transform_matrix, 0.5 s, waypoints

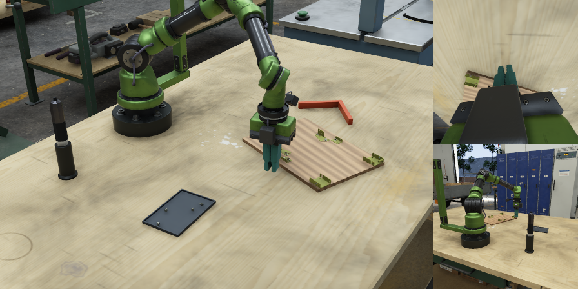R 474 -64 815, 0 2 -100, -98 -22 0, 6. Camera 1064 -1059 1503, -53 70 -48, 80 59 -2
matrix: 0.217 -0.976 -0.004 0.474 -0.976 -0.218 0.016 -0.064 -0.017 0.000 -1.000 0.815; gripper: 0.006

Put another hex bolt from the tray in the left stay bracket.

matrix: 0.161 -0.987 -0.004 0.514 -0.986 -0.161 0.033 0.135 -0.034 -0.001 -0.999 0.811; gripper: 0.000
